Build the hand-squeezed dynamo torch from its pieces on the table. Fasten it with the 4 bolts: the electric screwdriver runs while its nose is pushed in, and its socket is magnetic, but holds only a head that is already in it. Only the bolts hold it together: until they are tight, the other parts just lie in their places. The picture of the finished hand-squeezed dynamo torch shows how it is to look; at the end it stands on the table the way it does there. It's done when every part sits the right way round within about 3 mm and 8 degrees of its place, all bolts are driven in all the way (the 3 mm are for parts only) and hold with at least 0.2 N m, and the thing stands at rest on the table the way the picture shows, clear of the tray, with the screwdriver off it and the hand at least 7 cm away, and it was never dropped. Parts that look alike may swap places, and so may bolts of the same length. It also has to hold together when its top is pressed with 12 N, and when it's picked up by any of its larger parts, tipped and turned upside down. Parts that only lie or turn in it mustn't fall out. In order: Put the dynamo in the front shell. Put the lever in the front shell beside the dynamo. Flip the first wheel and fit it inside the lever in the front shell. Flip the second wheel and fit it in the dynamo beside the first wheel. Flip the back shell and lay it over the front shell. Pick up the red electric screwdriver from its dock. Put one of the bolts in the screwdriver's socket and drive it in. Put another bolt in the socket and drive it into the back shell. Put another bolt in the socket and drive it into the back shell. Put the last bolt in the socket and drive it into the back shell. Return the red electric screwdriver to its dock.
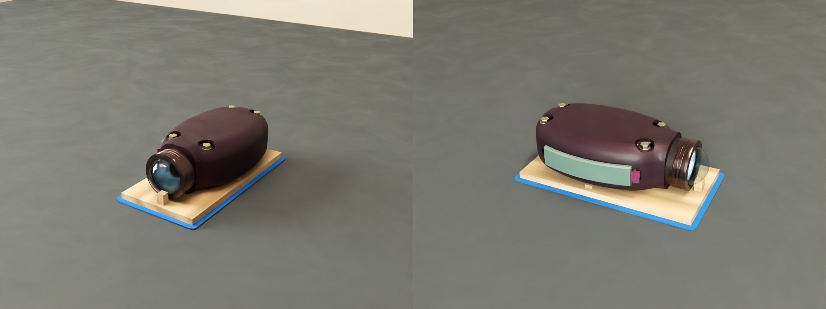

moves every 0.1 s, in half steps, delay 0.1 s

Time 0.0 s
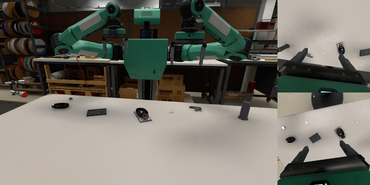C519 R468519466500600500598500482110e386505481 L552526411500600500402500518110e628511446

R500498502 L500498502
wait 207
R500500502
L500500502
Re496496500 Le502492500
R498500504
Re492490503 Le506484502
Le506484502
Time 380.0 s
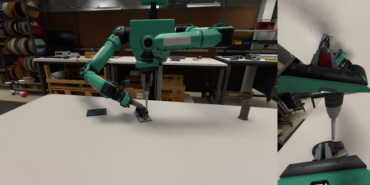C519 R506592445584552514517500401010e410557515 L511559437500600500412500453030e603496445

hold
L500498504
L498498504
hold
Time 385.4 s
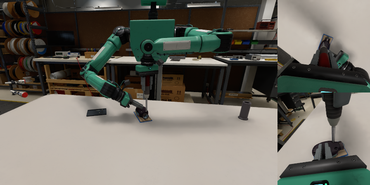C519 R506592445584552514517500401010e410557515 L511563437500600500412500453030e603502445

hold
hold
L502508502
hold
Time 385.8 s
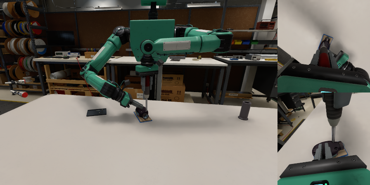C519 R506592445584552514517500401010e410557515 L511564437500600501412501453030e603502445

L502508502
L502510500
hold
hold
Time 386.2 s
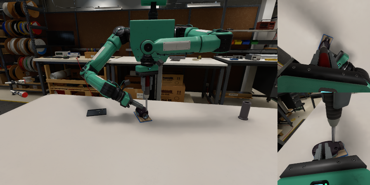C519 R506592445584552514517500401010e410557515 L511564437500600501412501453030e603503445

R502506502 L502508502
hold
L502508502
L502510500
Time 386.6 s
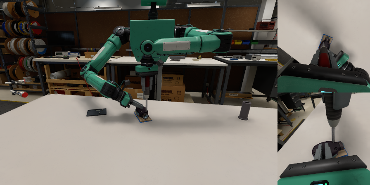C519 R506592445584552514517500401010e410557515 L511564437500600500412501453030e603503445

hold
hold
hold
hold
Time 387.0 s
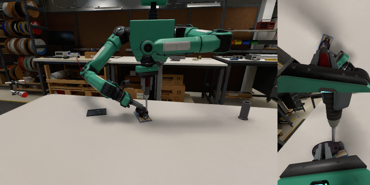C519 R506592445584552514517500401010e410557515 L511564437500600501412501453030e603503445

L502510502
hold
hold
hold
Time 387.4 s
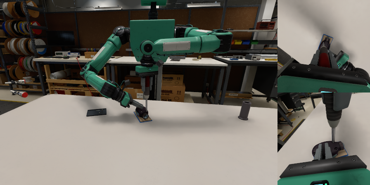C519 R506592445584552514517500401010e410557515 L511564437500600500412501453030e603503445

hold
R500504502
hold
L502510500
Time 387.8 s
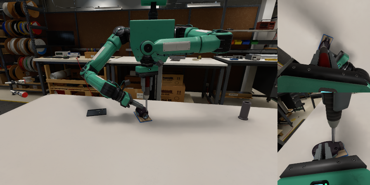C519 R506592445584552514517500401010e410557515 L511564437500600500412501453030e603503445

hold
hold
hold
R500506502
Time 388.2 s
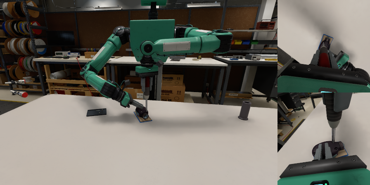C519 R506592445584552514517500401010e410557515 L511565437500600501412501453030e603503445

hold
hold
R500504502 L502510502
hold
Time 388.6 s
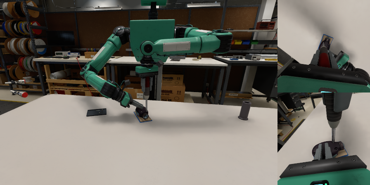C519 R506592445584552514517500401010e410557515 L511565437500600501412501452030e603503445

R500506502
hold
hold
hold
Le500536506
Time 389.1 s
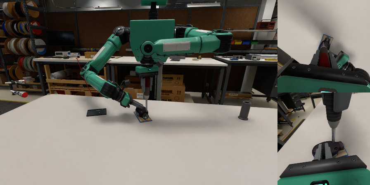C519 R506592445584552514517500401010e410557515 L511565437500600500412501453030e603503445

hold
hold
hold
hold
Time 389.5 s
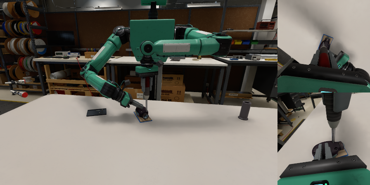C519 R506592445584552514517500401010e410557515 L511565437500600500412501453030e603507446

hold
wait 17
L502504500
L502492500
L502472500
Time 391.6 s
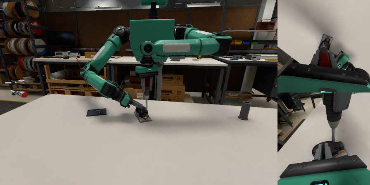C519 R506592445584552514517500401010e410557515 L511564437500600500412501453030e603507446

L504448504
L504418506
L500402506
R498498504 L496394504
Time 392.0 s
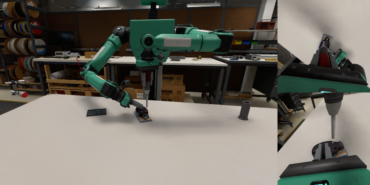C519 R506592445584552514517500401010e410557515 L511555437500600500412500453030e604502445

R498482504 L494396502
R492460501504504504500 L492400506
R482442499515510511500 L491404519
R470442500527520518500 L486418533e482448499
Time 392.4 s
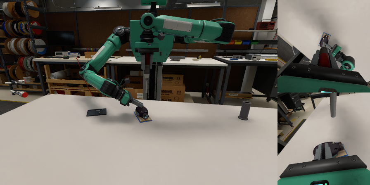C519 R505588445584553514516501401010e409555515 L510533437500600500412501453030e602491444

R464452500542532525500 L481436543498502500500e480436501
R462466500550540531500 L477456548
R458476505550544533500 L479472547500500500500
R454484509548548531500 L483482541
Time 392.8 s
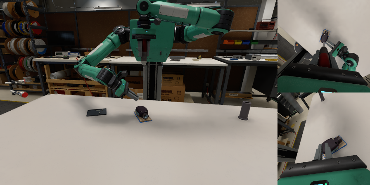C519 R498578444576563513492529405010e402545513 L506519445500600499411500454030e598479445

R451492511546550531500 L486488533e482488501
R451498513544552531500 L491492523
R451502513542554531500 L497496512
R451502513540556532500
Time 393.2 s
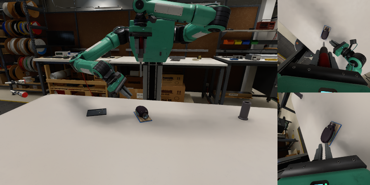C519 R487577446565575511452552430010e394537513 L503517452500600500411500453030e594476445

R449504515538558530500
R447506515536560530500
R449508517532560530500
R449508517530562530500
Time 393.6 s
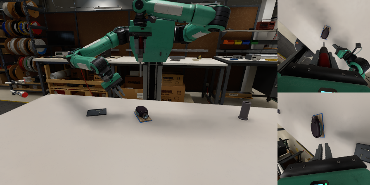C519 R477578449553584509422553467010e389531516 L502517452500600500411500453030e594476445

R451508519526564528500
R451508519524566529500
R451506517522566527500
R453508517518568527500
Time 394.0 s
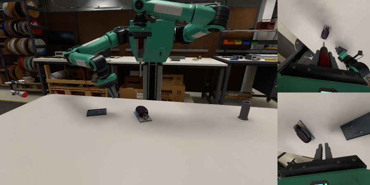C519 R465580452536593506409534524010e385527520 L502517452500600500411500453030e594477445

R451512519516568527500
R453512519514568525500
R455514517510568525500
R459518515506566524500
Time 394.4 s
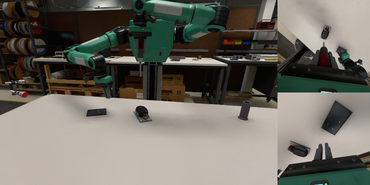C519 R456582456522597504424515563010e382525524 L502517452500600500411500453030e594477445

R467522512503558520500
R475526510501548518500
R483530509501540516500
R490528507501530510500
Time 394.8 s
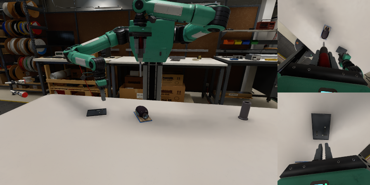C519 R446587458506600500462502593010e381525527 L502517452500600500411500453030e594477445

R498526502498520506500
R502518500
R504508502500502502500
R502500502
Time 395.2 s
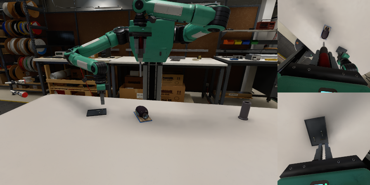C519 R445593459501600500477501597010e382528527 L502517452500600500411500453030e594477445

hold
hold
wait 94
R496502500
R488510499
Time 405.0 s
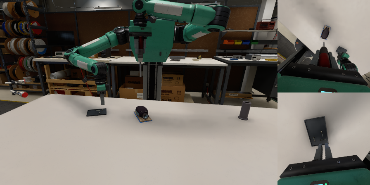C519 R445594459501600500477500597010e382528527 L502517452500600500411500453030e594477445

R480518497500498500500e496496502
R478522495500496500500
R480522495498496500500
R484522497498496500500
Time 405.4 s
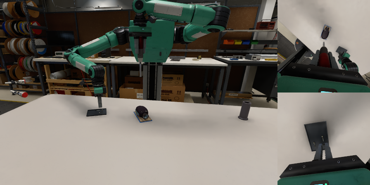C519 R441598458501600500476500597010e381528528 L502517452500600500411500453030e594477445

R490520499
R496516502
R502510502
R502502502
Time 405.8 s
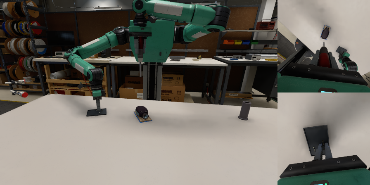C519 R438602457501600499474501597010e381529529 L502517452500600500411500453030e594477445

hold
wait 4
R502500500500500502500
hold
R502500500
